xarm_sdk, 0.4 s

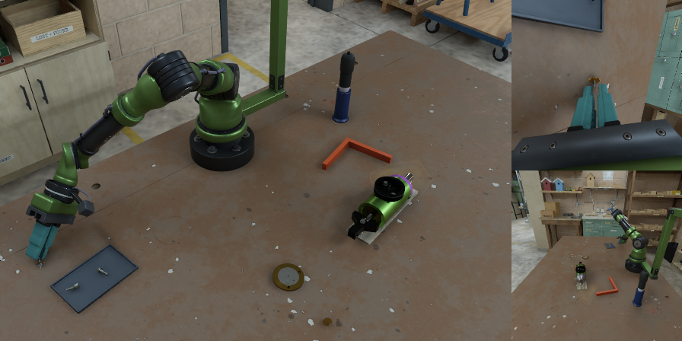R 38 -520 20, 23 -68 -70, 28 -64 72, 10. Camera 884 -635 871, -58 49 -65, 65 76 0
arm.set_servo_cartesian([37.8, -520.5, 19.8, 134.3, 2.4, 21.2])
arm.set_gripper_position(88)

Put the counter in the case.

arm.set_servo_cartesian([38.5, -521.1, 18.8, 134.2, 2.3, 21.3])
arm.set_gripper_position(0)
